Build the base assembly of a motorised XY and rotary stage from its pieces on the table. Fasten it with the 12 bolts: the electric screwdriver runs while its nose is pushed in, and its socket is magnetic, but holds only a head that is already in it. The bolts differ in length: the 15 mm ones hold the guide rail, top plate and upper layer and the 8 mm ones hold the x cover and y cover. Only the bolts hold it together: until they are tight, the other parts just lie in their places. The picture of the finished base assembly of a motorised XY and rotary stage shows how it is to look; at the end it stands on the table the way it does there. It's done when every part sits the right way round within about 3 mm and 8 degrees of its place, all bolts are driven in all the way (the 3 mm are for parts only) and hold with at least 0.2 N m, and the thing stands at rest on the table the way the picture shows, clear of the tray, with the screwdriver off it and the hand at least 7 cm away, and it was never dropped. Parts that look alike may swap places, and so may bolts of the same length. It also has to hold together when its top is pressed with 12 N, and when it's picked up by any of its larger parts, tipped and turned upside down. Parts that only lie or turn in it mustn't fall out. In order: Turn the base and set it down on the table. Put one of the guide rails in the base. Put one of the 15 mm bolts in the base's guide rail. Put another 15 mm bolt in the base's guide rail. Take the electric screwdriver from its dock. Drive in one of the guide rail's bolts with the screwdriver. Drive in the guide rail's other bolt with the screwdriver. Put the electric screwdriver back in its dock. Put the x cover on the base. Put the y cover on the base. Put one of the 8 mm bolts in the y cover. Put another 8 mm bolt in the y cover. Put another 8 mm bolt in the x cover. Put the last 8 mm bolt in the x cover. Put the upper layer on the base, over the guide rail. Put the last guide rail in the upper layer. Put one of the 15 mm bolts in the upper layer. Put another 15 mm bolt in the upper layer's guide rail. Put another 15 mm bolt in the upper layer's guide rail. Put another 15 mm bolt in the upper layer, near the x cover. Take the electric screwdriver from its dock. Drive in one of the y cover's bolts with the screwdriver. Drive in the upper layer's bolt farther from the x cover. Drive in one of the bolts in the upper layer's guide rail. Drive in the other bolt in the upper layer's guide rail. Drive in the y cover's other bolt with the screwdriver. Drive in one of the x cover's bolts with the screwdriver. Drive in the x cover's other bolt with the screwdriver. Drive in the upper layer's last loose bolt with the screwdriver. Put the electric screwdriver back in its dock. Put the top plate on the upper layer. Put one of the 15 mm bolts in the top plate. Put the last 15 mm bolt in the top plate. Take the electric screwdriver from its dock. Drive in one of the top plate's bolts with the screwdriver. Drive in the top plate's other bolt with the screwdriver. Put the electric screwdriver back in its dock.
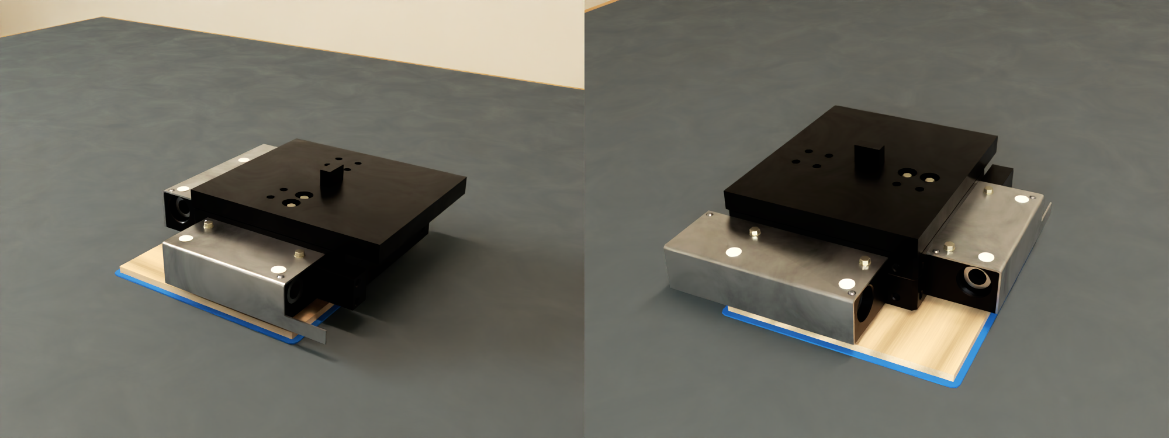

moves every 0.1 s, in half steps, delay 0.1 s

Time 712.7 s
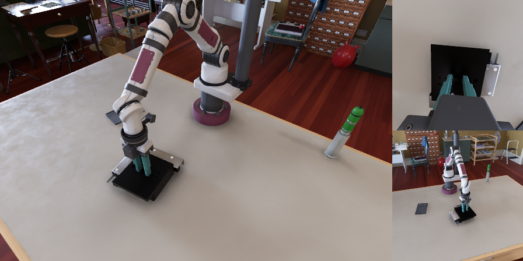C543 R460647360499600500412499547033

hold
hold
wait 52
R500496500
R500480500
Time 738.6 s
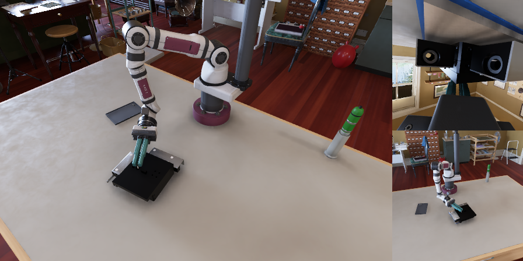C543 R455643363495514401600501495006

R500500494
R500500494499500502500
hold
hold
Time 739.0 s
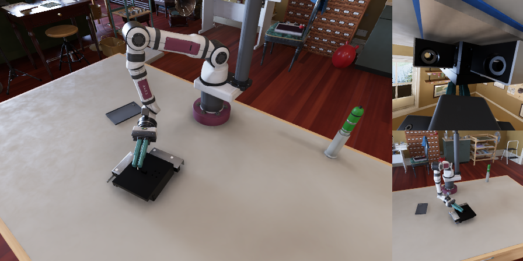C543 R455643362495514401600502495006

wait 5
R500500500501500498500
R498500501505500494500
hold
hold
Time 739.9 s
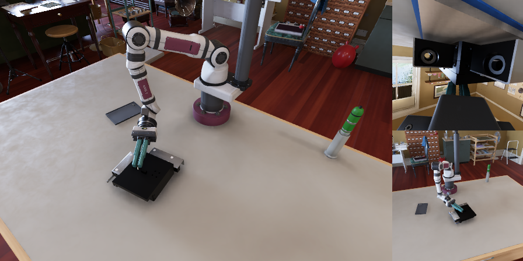C543 R455643362495516401600500495006

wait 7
R500502500
hold
R500502500
R500502500
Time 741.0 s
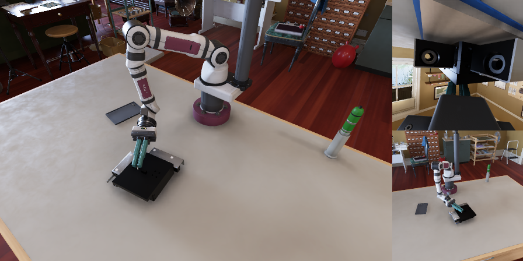C543 R455643362495516401600500495006

R500502500
hold
hold
R500502500
hold
